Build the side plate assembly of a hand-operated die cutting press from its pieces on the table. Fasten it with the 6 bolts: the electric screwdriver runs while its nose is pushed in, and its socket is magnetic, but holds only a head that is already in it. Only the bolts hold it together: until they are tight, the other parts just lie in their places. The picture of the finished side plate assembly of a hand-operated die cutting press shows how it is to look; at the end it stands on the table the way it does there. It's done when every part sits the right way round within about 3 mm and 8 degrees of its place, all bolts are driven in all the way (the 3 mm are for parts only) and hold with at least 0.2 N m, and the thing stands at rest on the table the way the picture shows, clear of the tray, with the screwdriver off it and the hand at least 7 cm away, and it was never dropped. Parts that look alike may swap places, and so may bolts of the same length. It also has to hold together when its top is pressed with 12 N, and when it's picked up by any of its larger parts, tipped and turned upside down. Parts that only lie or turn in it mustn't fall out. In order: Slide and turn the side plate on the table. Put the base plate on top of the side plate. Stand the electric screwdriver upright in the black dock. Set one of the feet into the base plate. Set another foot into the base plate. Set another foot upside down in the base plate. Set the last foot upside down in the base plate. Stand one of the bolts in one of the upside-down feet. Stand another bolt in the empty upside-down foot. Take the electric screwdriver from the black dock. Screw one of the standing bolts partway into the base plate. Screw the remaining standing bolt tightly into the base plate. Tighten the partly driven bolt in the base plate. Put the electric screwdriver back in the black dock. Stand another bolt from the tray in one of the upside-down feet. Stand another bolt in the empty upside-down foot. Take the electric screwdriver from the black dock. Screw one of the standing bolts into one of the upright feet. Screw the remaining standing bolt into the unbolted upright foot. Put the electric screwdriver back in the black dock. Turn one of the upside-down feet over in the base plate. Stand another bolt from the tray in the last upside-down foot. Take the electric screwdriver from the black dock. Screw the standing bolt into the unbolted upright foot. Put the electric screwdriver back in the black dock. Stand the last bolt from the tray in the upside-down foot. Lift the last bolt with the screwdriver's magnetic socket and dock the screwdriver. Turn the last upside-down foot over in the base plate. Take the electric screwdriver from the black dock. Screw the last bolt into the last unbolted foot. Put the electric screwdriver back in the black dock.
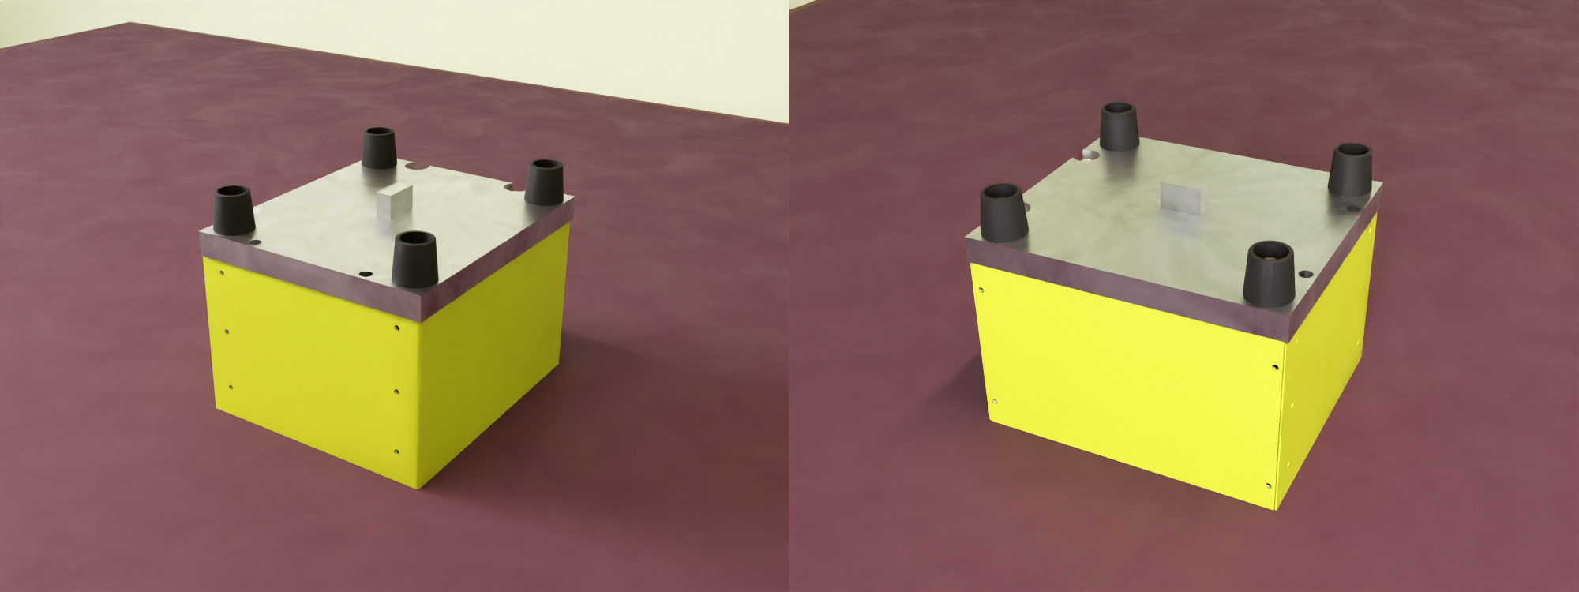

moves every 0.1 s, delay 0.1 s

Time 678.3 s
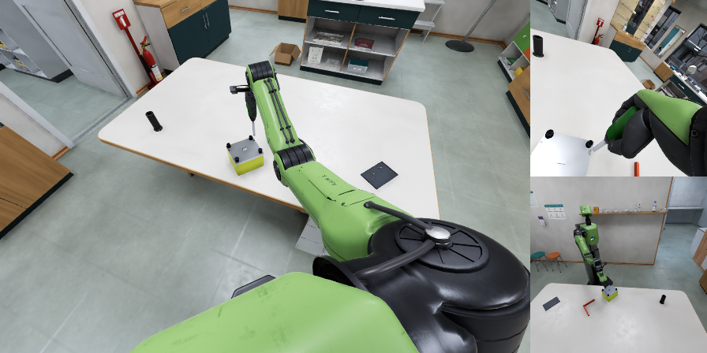C556 R488625412499600500480500598028t515523624i524566625m506567626r490543556e519598322 E478556

R512492479500502500500
R513490473500503500500
R512492474
R509495479500502500500
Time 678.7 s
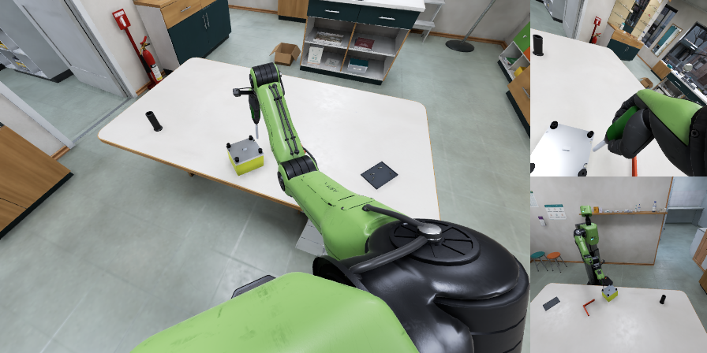C556 R492623404499600501483499599028t515523624i524566625m506567626r490543556e522605318 E478556

R504497489i497483494
R501498496
hold
hold
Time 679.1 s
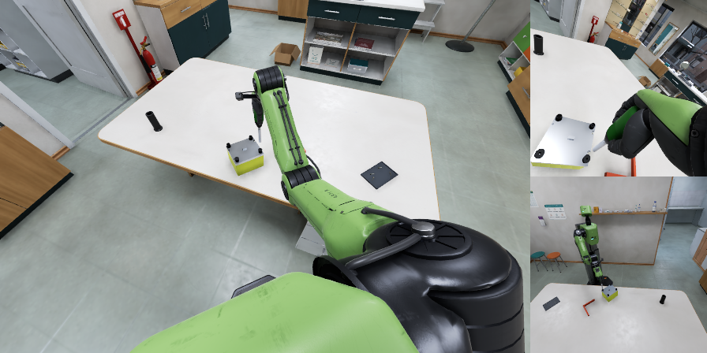C556 R494622398499600501485499599028t515523624i523566625m506567626r490543556e524609315 E478556

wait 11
R500500500
R500502500
R500506499
R500510499
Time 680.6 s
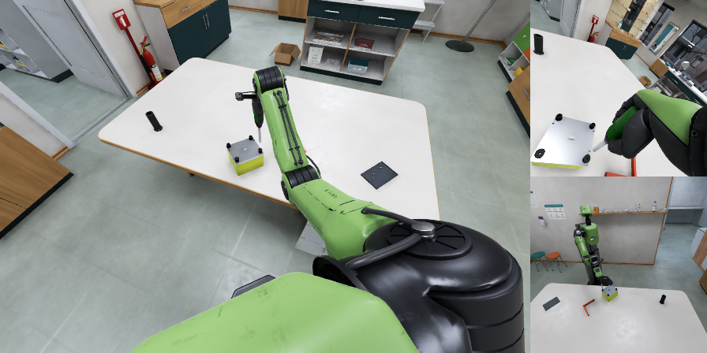C556 R494622398499600501485499599028t515523624i523566625m506567626r490543556e524609315 E478556

R500514499500501501500
R500515499
R500514499
R500510499
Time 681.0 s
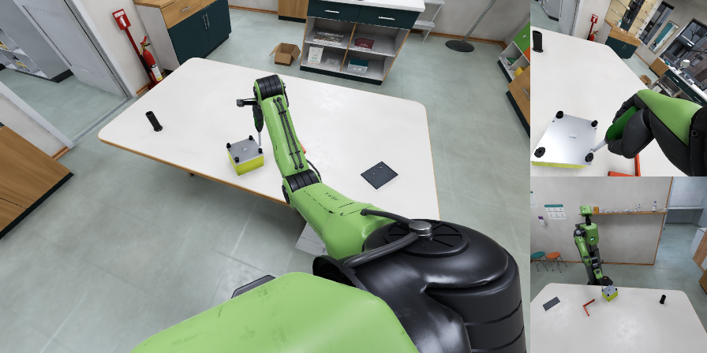C556 R494628398498600500486499599028t515523624i523566625m506567626r490543556e525612313 E478556

R500507499
R500503499
R500501499
hold
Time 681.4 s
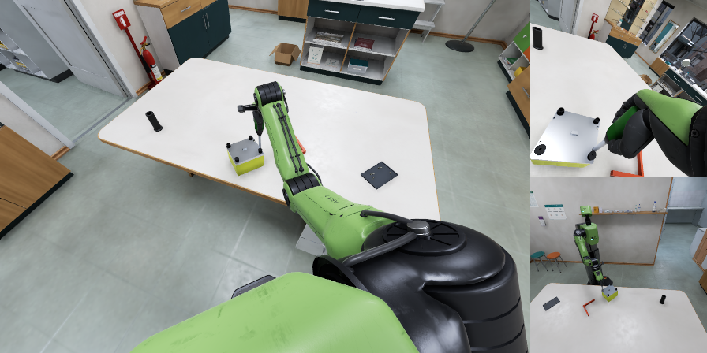C556 R494632398498600501486499599028t515523624i523566625m506567626r490543556e525613312 E478556

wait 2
R500498500
hold
R500499500
R500500500
R500500500
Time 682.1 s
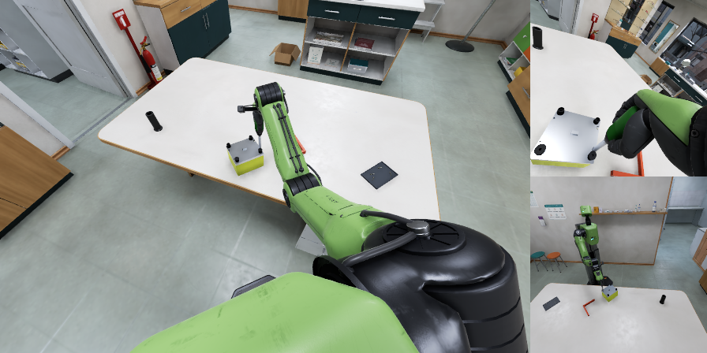C556 R494633398498600501485499599028t515523624i523566625m506567626r490543556e525613311 E478556

R500501499
R500501499
R500501499
hold
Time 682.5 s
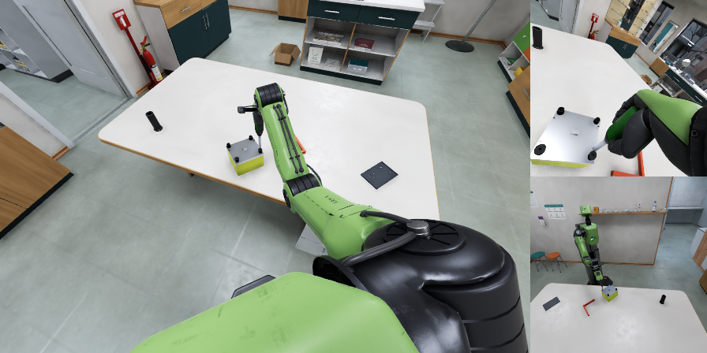C556 R494633398498600501485499599028t515523624i523566625m506567626r490543556e525613311 E478556

R500501500500500500500
hold
hold
hold
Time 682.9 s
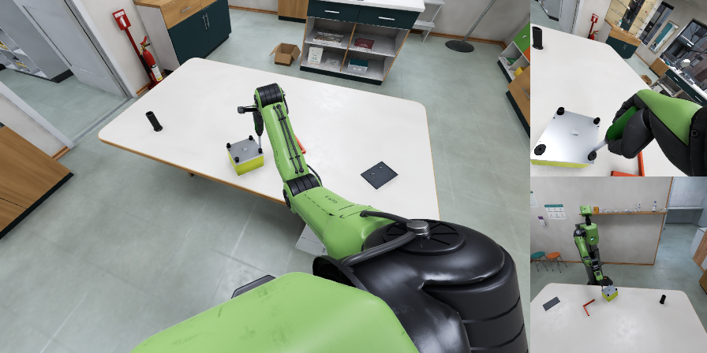C556 R494633398498600501485499599028t515523624i523566625m506567626r490543556e525614311 E478556

hold
R500503500
R500506500
hold
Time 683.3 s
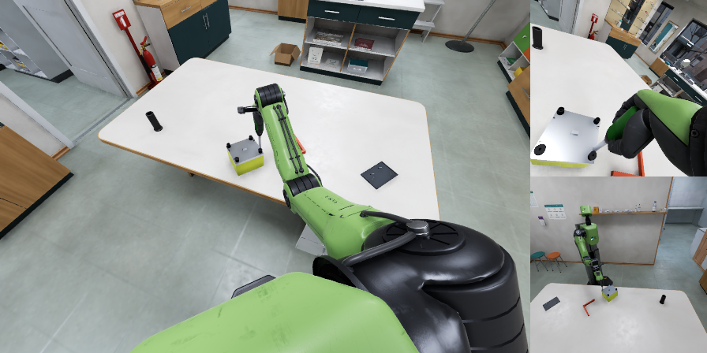C556 R494633398498600501485499599028t515523624i523566625m506567626r490543556e525614311 E478556

hold
hold
R500503501t504533488
R500503500
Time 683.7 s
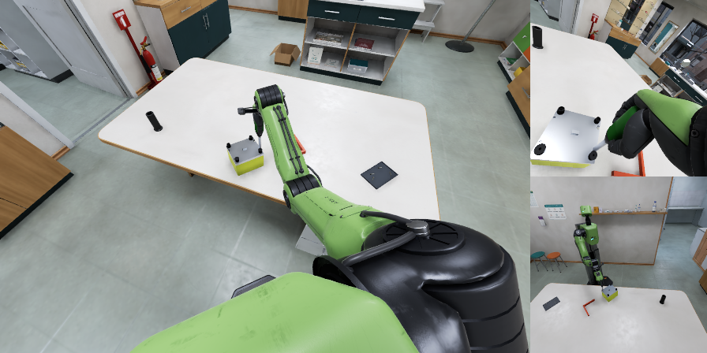C556 R494634398498600501485499599028t515523624i523566625m506567626r490543556e525614311 E478556

R500504499
hold
hold
hold
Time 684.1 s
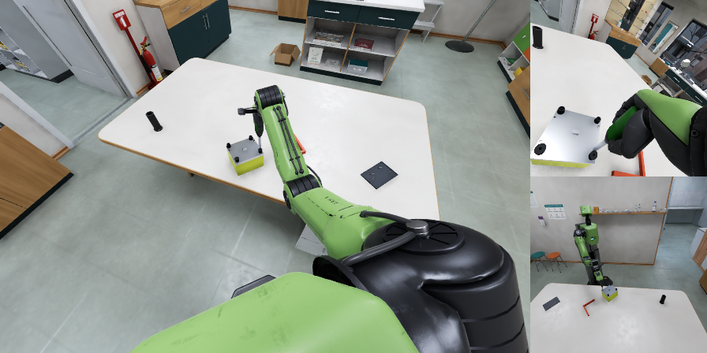C556 R494634398498600501485498599028t515523624i523566625m506567625r490543556e525614311 E478556

R501504500
hold
R501504500
hold
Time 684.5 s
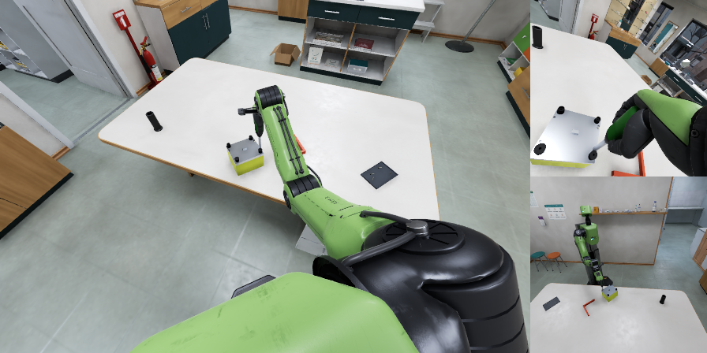C556 R495634399498600501485498599028t515523624i523566625m506567625r490543556e526614311 E478556

R501505500
hold
R500505501
hold
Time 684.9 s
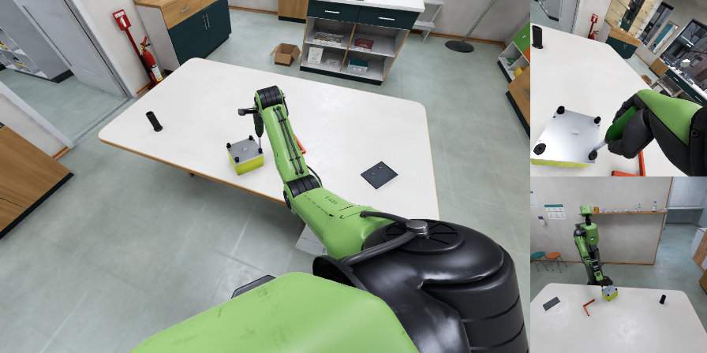C556 R495635399498600501486498599028t515523624i523566625m506567625r490543556e526614311 E478556

hold
hold
R500505500
hold
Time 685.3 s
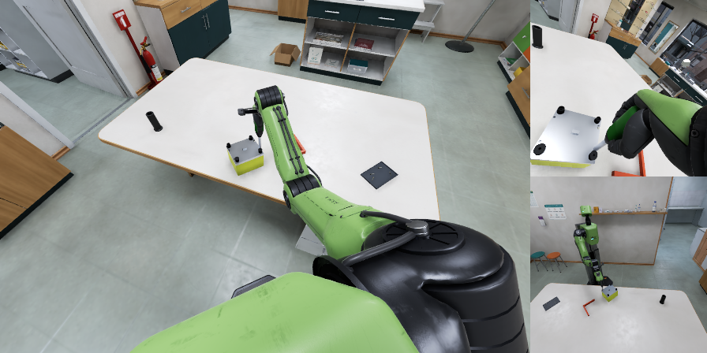C556 R494635399498600501485499599028t515523624i523566625m506567625r490543556e525614311 E478556

R500505499
hold
R501505499
hold
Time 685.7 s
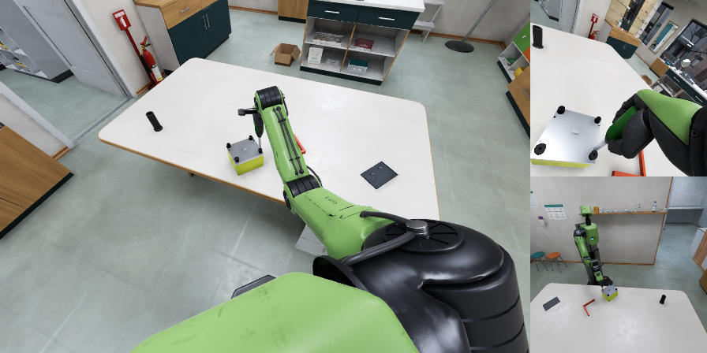C556 R494635399498600501485498599028t515523624i523566625m506567625r490543556e525614311 E478556

hold
R501506500
hold
hold
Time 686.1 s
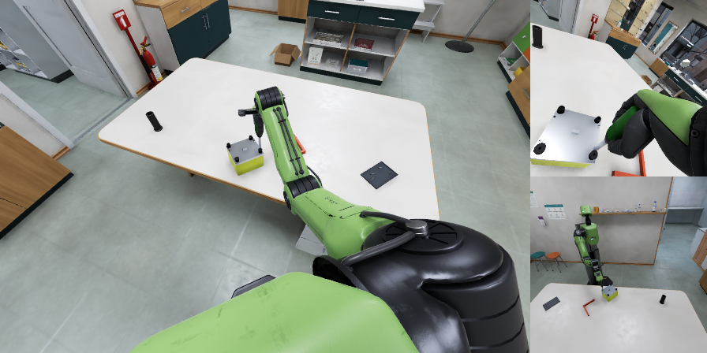C556 R495635399498600502485498599028t515523624i523566625m506567625r490543556e526614311 E478556

hold
R500506501
hold
Rm500486495
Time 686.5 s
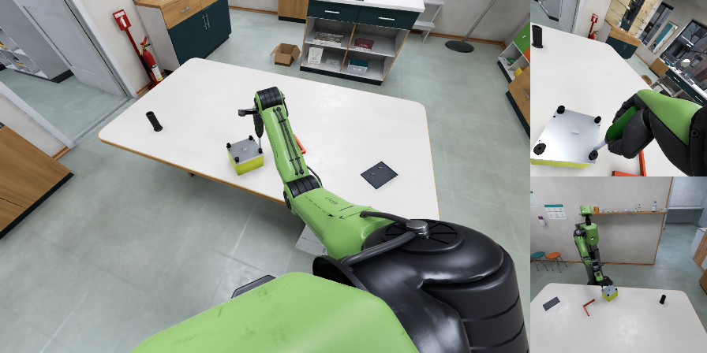C556 R494635399498600501485498599028t515523624i523566625m506567625r490543556e526614311 E478556

hold
hold
R500505500
hold
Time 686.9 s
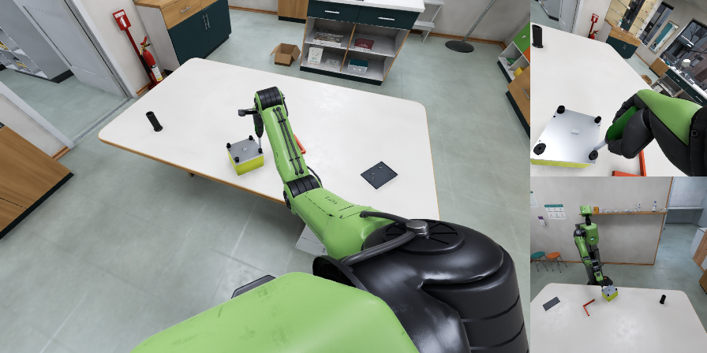C556 R494635399498600501485498599028t515523624i523566625m506567626r490543556e526614311 E478556

hold
R500505499
hold
R501505499
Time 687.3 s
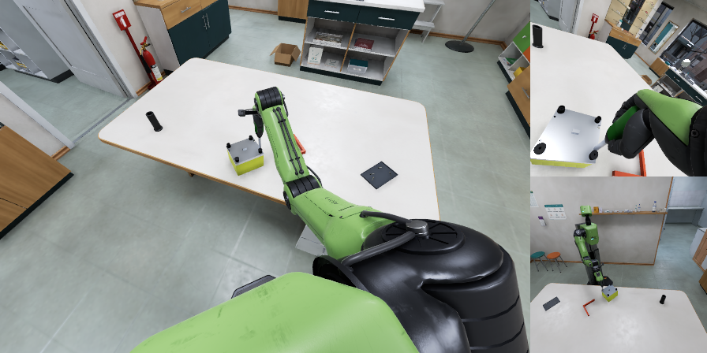C556 R494635399498600501485498599028t515523624i523566625m506567626r490543556e526614311 E478556

hold
R501506500
hold
hold
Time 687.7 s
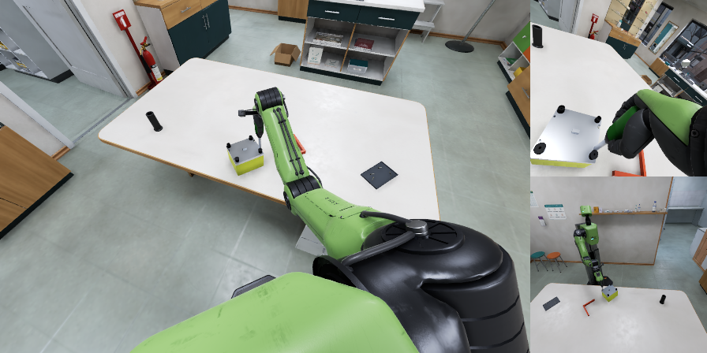C556 R495636399498600502485498599028t515523624i523566625m506567626r490543556e526614311 E478556

hold
R501505501
hold
R500505501
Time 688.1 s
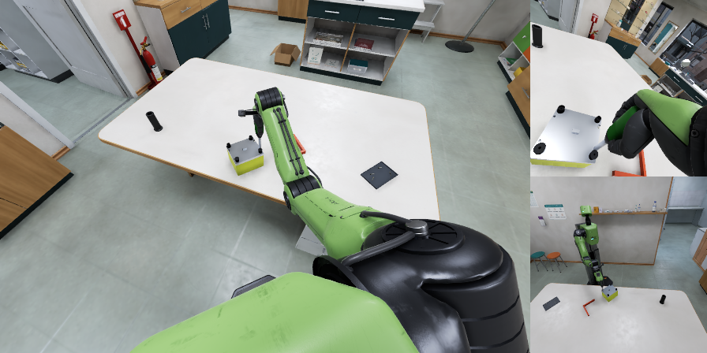C556 R495636399498600501486498599028t515523624i523566625m506567626r490543556e526614311 E478556

R500506500
hold
R501505500t510533489i498485495m500484494
Rt513533489
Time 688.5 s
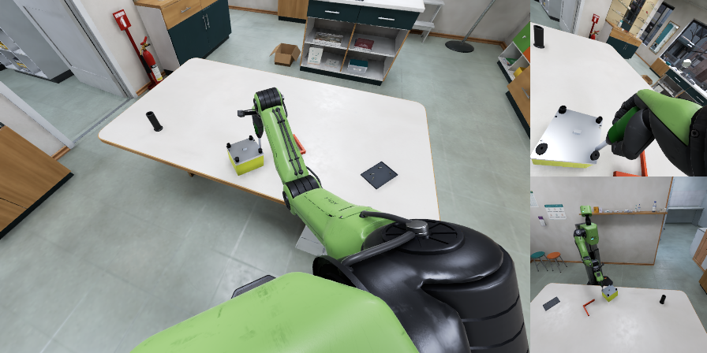C556 R494636399498600501485498599028t511523624i524565625m506568626r490543556e525614311 E478556

R503505500
hold
hold
Rt505533488
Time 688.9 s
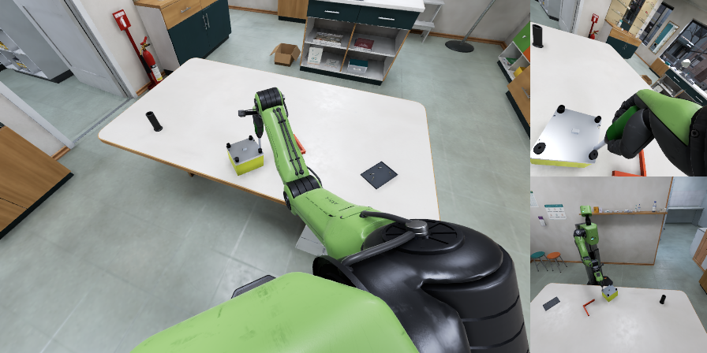C556 R494636399498600501485498599028t516523624i525565625m507567626r490543555e526614311 E478556

hold
hold
hold
hold
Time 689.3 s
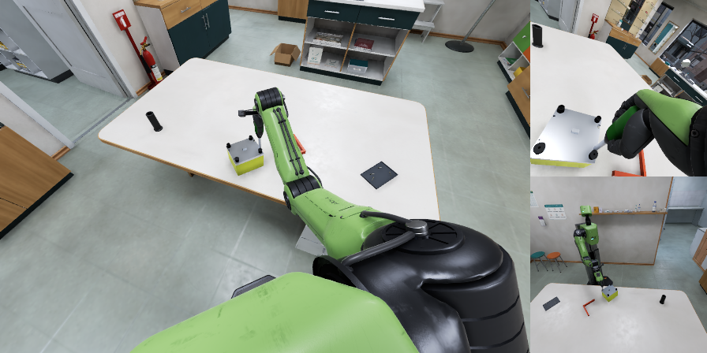C556 R495636399498600501485498599028t516523624i525565625m507567626r490543555e526614311 E478556

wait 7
R500505500
R500503501
R500501501
R500499501
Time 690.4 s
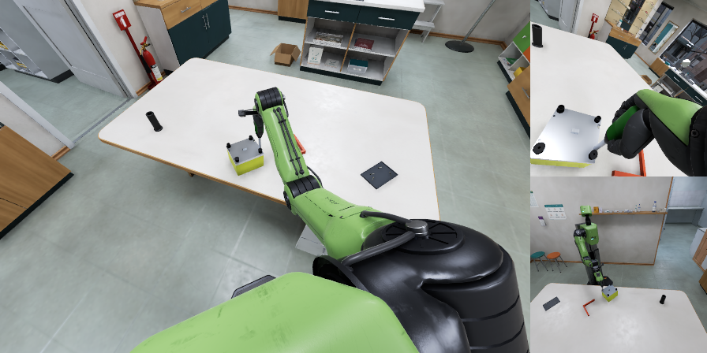C556 R495636399498600501485498599028t516523624i525565625m507567626r490543555e526614311 E478556

R500497500
R500494500
R500492500m499486494
R500487500
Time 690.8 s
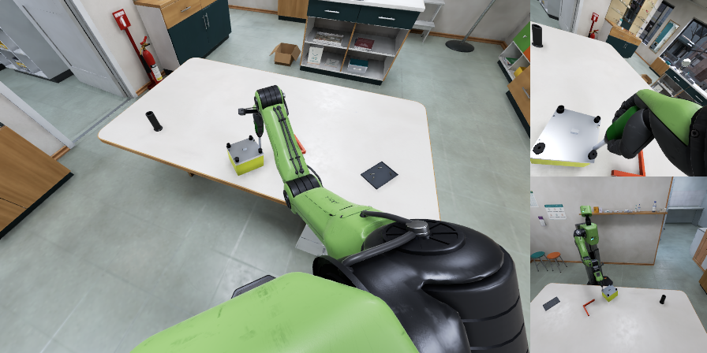C556 R495635398498600500486499599028t516523624i525566625m507567626r490543555e526614311 E478556

R499480500
R500478500i497483494
R500482500500501500500
R501486500
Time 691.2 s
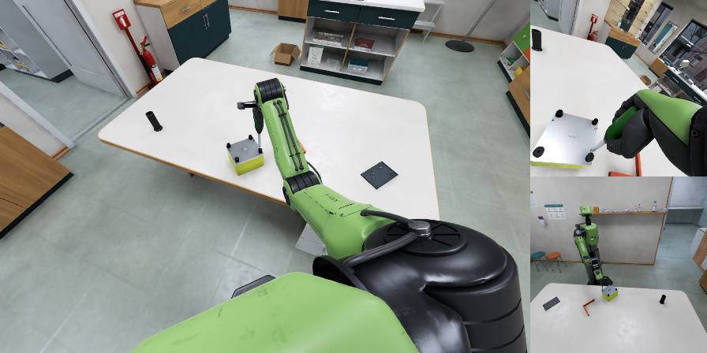C556 R495629399498600501486499599028t517523624i525566625m506567626r490543556e525612313 E478556

R500490500
R500494499
hold
hold
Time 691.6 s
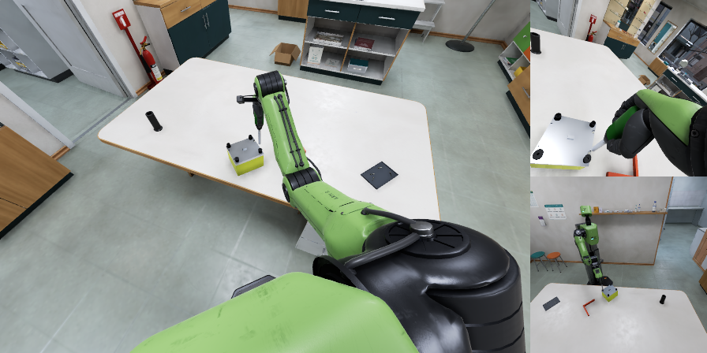C556 R495625399498600501486499599028t517523624i525566625m506567626r490543556e525610314 E478556

Rt503533488
Rm500486495
hold
hold
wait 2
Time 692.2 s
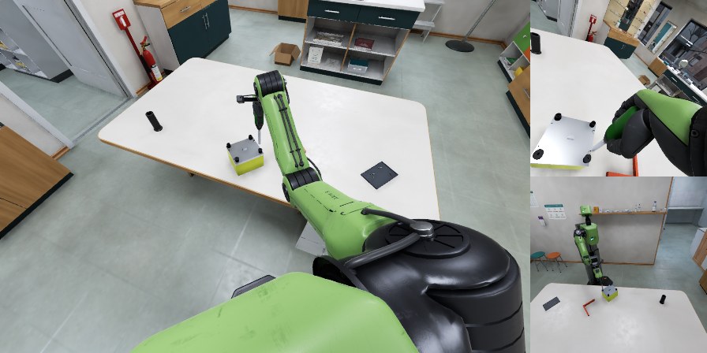C556 R495625399498600501486499599028t517523624i525566625m506567626r490543556e525610314 E478556

hold
hold
Rt502533488
hold
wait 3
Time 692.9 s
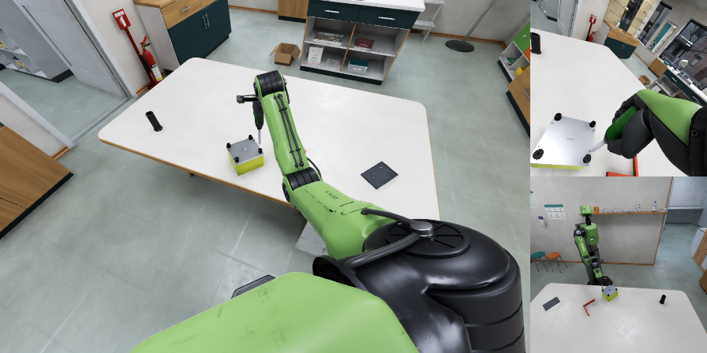C556 R495625399498600501486499599028t516523624i525566625m506567626r490543556e525610314 E478556

Rm499485494
hold
hold
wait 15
R497497499500499500500
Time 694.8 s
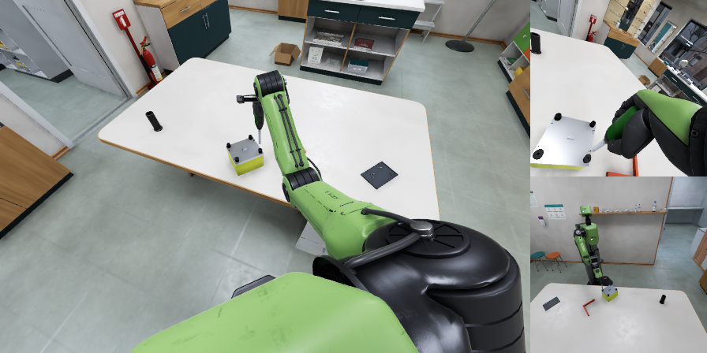C556 R495625399498600501486499599028t516523624i525566625m506567626r490543556e525610314 E478556

R490492499500497500500
R479486498500494500500
R468480497500490500500
R460477495500488500500
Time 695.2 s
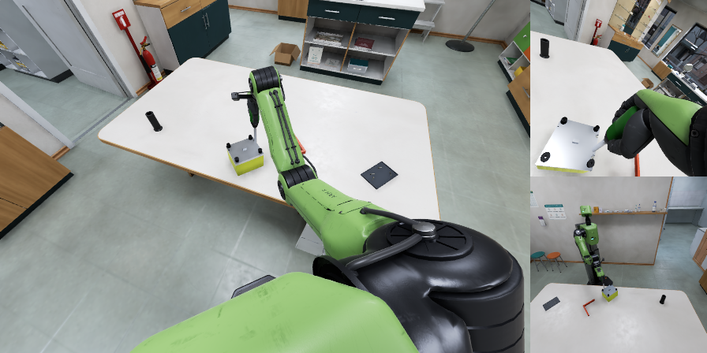C556 R489621398498600501480499598028t516523624i525566625m506567626r490543556e522609315 E478556

R458475493500487500500
R463478492500488500500
R473484493500491500500
R483490495500495500500
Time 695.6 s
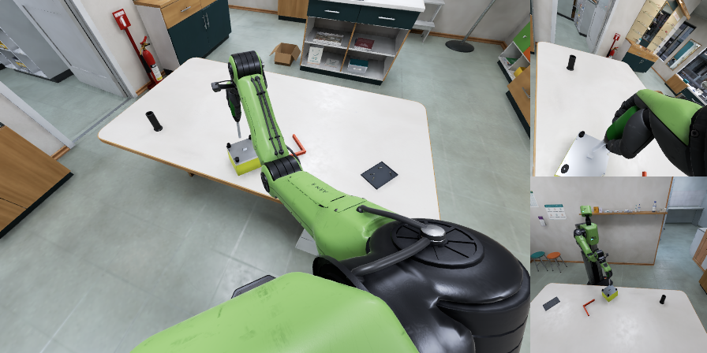C556 R473612396498600500463499593028t516523624i525566625m506567626r490543556e511602317 E478556

hold
hold
R499499499
hold
hold
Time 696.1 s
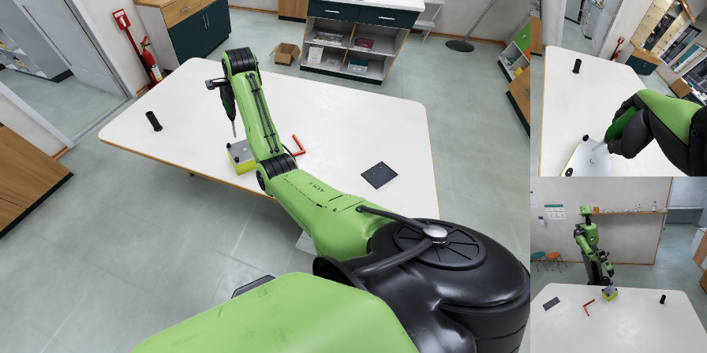C556 R470611395498600500460499592028t516523624i525566625m506567626r490543556e508600317 E478556

R499498499500500500500 B506500503
R496498499500499500500 B515500508
R491500500500498500500 B524500513
R487502501500497500500 B533501518
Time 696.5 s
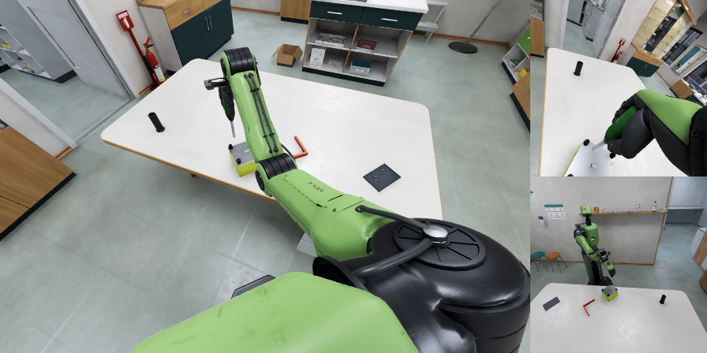C556 R468610395497600500459499591028t516523624i525566625m506567626r490543556e508600317 E478556

R487500500500497500500 B542501522
R487499499 B550501525
R490499499499498501500 B556501528
R490499498 B562502532
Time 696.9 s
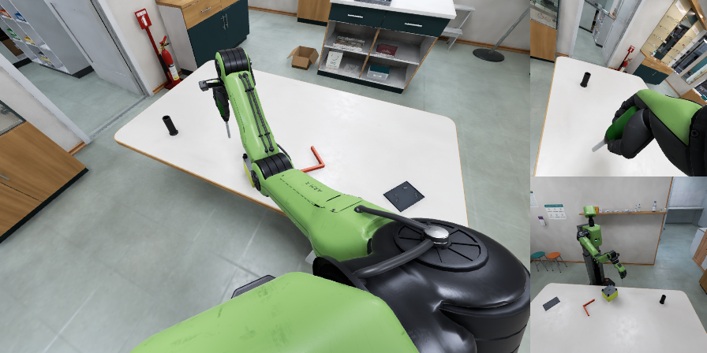C556 R464610394497600500456499590028t516523624i525566625m506567626r490543556e507599314 E478556

R491500499500498500500 B566502535
R491500499500498500500 B569502535
R494499499 B570502536
R497498498 B569502536
